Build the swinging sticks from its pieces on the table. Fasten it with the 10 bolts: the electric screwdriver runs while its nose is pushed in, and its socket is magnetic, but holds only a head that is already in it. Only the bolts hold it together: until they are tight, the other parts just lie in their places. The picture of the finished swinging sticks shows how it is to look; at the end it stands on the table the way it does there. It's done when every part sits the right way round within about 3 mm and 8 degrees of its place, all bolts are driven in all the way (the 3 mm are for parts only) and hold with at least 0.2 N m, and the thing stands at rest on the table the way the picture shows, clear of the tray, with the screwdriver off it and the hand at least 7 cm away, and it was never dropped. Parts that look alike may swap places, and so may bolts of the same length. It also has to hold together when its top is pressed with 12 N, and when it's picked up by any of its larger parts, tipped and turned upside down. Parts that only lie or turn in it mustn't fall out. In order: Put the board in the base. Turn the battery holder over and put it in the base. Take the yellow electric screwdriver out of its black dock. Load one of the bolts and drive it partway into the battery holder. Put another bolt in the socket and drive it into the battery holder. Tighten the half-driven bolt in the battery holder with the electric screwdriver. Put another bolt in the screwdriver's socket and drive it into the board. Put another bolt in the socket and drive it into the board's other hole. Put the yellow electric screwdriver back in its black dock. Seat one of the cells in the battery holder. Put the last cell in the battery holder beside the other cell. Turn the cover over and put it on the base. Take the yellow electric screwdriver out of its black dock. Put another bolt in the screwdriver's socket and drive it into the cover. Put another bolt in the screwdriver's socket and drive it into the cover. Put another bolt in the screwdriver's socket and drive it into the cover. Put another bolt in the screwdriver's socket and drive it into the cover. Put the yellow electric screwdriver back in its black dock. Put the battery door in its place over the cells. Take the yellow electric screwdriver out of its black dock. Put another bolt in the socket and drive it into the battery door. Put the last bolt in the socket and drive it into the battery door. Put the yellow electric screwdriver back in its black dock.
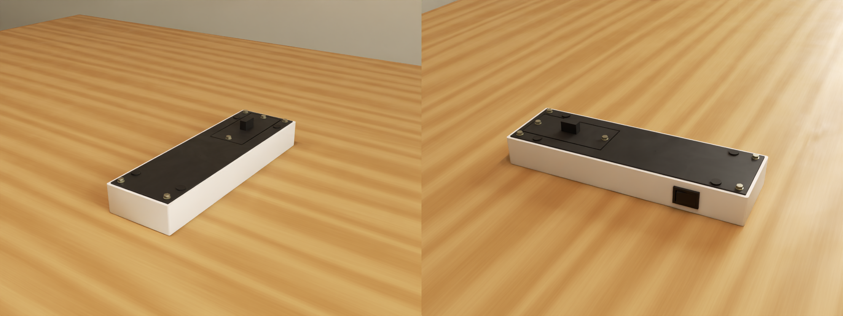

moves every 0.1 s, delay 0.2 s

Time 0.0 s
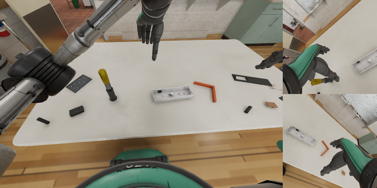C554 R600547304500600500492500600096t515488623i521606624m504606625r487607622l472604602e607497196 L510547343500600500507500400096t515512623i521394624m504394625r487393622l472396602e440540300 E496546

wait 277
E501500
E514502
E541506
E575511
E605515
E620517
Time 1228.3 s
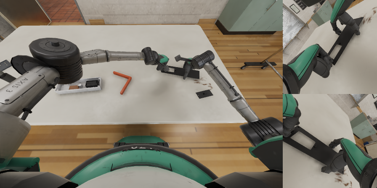C561 R575621361505600501528498596085t515497624i523596625m506597625r490540565l479539559e599583259 L537621367513598513428518433000t521456580i517451625m506457574r490460566l478461560e446547304 E500552

Rt500502500i500499500m500499500
Rt500503500i501500500m501500500r500501499l500500499 Li499494501
Rr500501498l500500498
Rt500505500i500497500m500497500r500500497l500500497
Rm500496500r500500497 Li499493501
Ri499496500l500501498
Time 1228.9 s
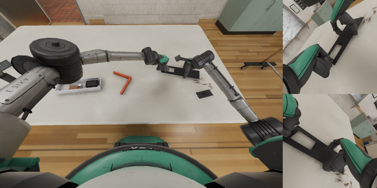C561 R575621361506600501528498596068t515506624i524589625m507589625r490540564l479539558e599583259 L537621367513598513428518433000t521456580i517451625m506457574r490460566l478461560e446547304 E500552

Rr499501498
Rt500505500i500497500
Li499492501
Rt501506500
Rt501512500i500494500m500494499l501500499
Rt501519499i499490500m499490499r500501498l500500498
Rt501522499i499489500m499489499
Rt501522498i499488500m500488499r500501497l500501498 Li498492502
Rl501501498
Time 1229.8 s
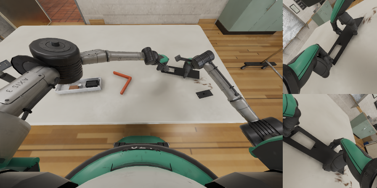C561 R575621361506600501528498596066t515507624i524588625m506588625r490541561l479540555e599583259 L537621367513598513428518433000t521456580i517451625m506457574r490460566l478461560e446547304 E500552

Rr500501498
Rr500501498l500501498 Li499494501
hold
hold
Li499493501
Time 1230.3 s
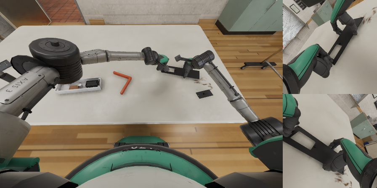C561 R575621361506600501528498596065t515507624i523587625m506587625r490543556l478542551e599583259 L537621367513598513428518433000t521456580i517450625m506457574r490460566l478461560e446547304 E500552

hold
hold
Rt502522498
Li499492502
hold
hold
Li499493501
hold
Rm499489498
hold
Li499492501
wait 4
Rt501522498
hold
hold
Li498492502
hold
hold
Li499494501
L500506500i499494501
Li499495501
Li499494501
L500506499
Li499493501
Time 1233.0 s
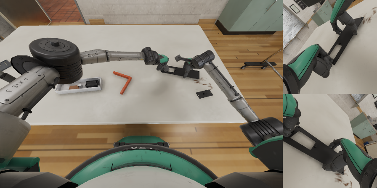C561 R575621361505600501528498596065t515507624i523587625m506587625r490543556l478542551e599583259 L537621367513598512428518433000t521456580i517450625m506457574r490460566l478461560e446547304 E500552

hold
hold
Li499492501
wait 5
Rm500489499 L498502499
L495497499
L487489501
L479481503i500499500
L471478505i500503499
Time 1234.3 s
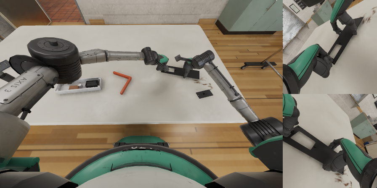C561 R575621361505600500528498596065t515507624i523587625m506587625r490543556l478542551e599583259 L536621367513598512428518433000t521456580i517448626m506457574r490460566l478461560e445547304 E500552

L468480506i501504499
Rt500522498 L473485506
L481490504
L491495502
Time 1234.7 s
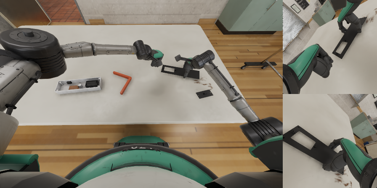C561 R575621361505600500528498596065t515507624i523587625m506587625r490543556l478542551e599583259 L526613368513598512428518433000t521456580i517453624m506457574r490460566l478461560e435541304 E500552

hold
Rt501522498
hold
hold
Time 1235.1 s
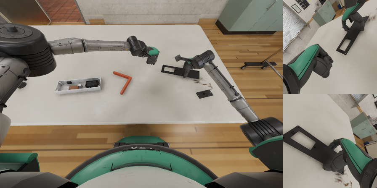C561 R575621361505600500528498596065t515507624i523587625m506587625r490543556l478542551e599583259 L521610370513598512428517433000t521456580i518452625m506457574r490460566l478461560e431539303 E500552

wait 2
Lt499500510i499490503m500500506
Lt498509530i500476504m499494525
Lt495534542i502456502m499469545
Lt495550532i505453498m500443542l501500500
Lt497544514i503468497m501444524
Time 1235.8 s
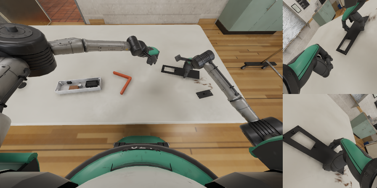C561 R575621361505600500528498596065t515507624i523587625m506587625r490543556l478542551e599583259 L521610370513598512428517433000t520459601i517438628m505455591r490460566l478461560e431539303 E500552

Lt499526500i504486497
Lt500511498i503492498
hold
Lm500499500
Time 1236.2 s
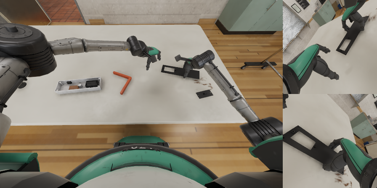C561 R575621361505600500528498596065t515507624i523587625m506587625r490543556l478542551e599583259 L521610370513598512428517433096t516509624i522400626m506396626r490460566l479461560e431539303 E500552

hold
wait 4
R500498500 L499499500500500499500
R500495500 L497497499499499497500
R500487500 L494494499499498494500
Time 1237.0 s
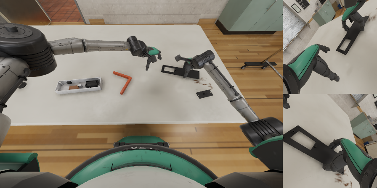C561 R575621361505600500528498596065t515507624i523587625m506587625r490543556l478542551e599583259 L521610370513598512428517433096t515512623i524394624m506394625r490460566l479461560e431539303 E500552

R500480500 L492490499498497490500t500498501i500502501m500503500
R499473500501499500500 L489487498498496487500m500502500
R497470499501499501500 L486485498497495485500
R493468497503498503500 L484484496497495483500
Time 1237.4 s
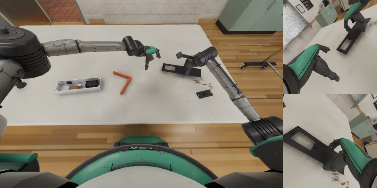C561 R575616361505600501528498596065t515507624i523587625m506587625r490543556l478542551e599582259 L519607369522597510432523431096t515511623i524395625m506395625r490460566l479461560e426540302 E500552

R489468495505496505500 L483484495496495482500t500498501
R483469493507494508500 L482484494496495482500t500496501m500501500l500500499
R479471491509493511500 L481483493497495482500t500491502i500502501m500503500r500500498l500500498
R477473490510492513500 L480483492497495482500t500488502i500505501m500506500r500500497l501500497
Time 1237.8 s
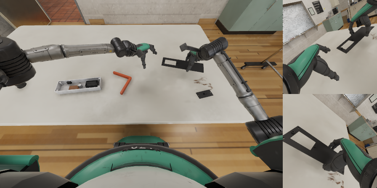C561 R571603360501600506524494597065t515507624i523587625m506587625r490543556l478542551e601580259 L513601368543590509444534425096t515509624i524397625m506396625r490460566l479461560e415542298 E500552

R477475489510491513500 L479484491497496482500t500490502
R476476490510491513500 L478484490497497482500r500500497l501499497
R476478490509491514500 L477483489497497482500t500495500i500502500m500503500r500500497
R475480491509491515500 L476483486497497482500i500502501l500500498
